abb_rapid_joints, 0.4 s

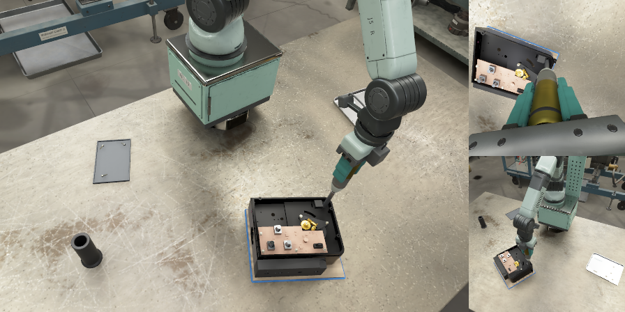R joints -21 36 -22 105 16 43 -9, 473 3 216, -1 -3 -100, 0 100 -3, 34. Camera 662 -489 829, -46 40 -80, 57 82 8
MoveAbsJ [-21.0,36.5,-21.7,104.5,16.1,43.3,-8.6], vmax, fine, tool0;
g_MoveTo 33.6;

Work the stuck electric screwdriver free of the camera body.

MoveAbsJ [-23.3,37.9,-22.7,105.2,15.0,41.2,-6.4], vmax, fine, tool0;
g_MoveTo 23.7;
